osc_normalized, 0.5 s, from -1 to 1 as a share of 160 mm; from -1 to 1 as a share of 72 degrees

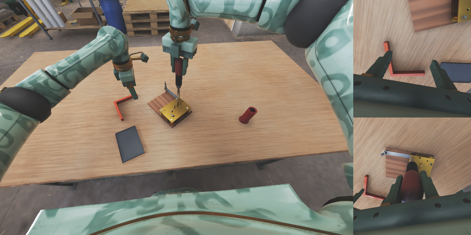R 592 -54 212, 0 1 -100, -50 -87 -1, 35. L 595 156 116, 0 0 -100, -98 -20 1, 80. Base. Camera 173 -6 513, 54 -5 -84, -9 -100 0

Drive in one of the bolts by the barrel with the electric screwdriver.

[0.001, 0.001, 0.005, 0.000, 0.000, 0.000, 0.54, 0.000, 0.000, 0.000, 0.000, 0.000, 0.000, -0.45, 0.000, 0.000, 0.000]
